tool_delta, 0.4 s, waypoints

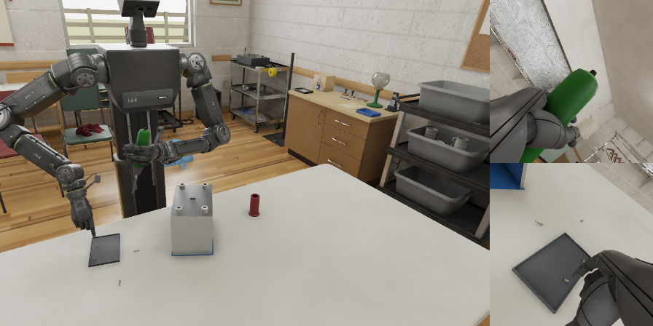R -505 733 921, 4 98 19, 48 14 -87, 48, tips 13 -2 103, 12 81 104, 5 36 62, -8 34 56, -18 32 50. L -340 405 901, -79 -35 -50, -57 15 81, 0, tips 14 -45 102, 17 -65 105, 4 -38 104, -10 -50 102, -23 -50 91. Base. Camera 791, 2 44 90, 100 -5 0

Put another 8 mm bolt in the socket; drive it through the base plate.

R496499514503485499501t500501500i500500500m500500500r500500500l500500500 L500500500500500500500t499474485i500508500m501512493r500500500l501501500 B500500500
